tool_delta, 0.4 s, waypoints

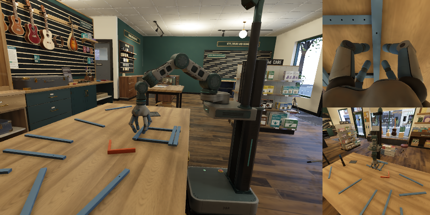R -116 363 1010, 0 100 0, -57 0 82, 54, tips 0 -37 157, 36 0 157, 0 36 157, -36 0 157. Base. Camera 398, 1 21 98, 100 -4 0

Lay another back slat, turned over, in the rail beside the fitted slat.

R500500500500500500492t500505500i497500500m500496500r504500500
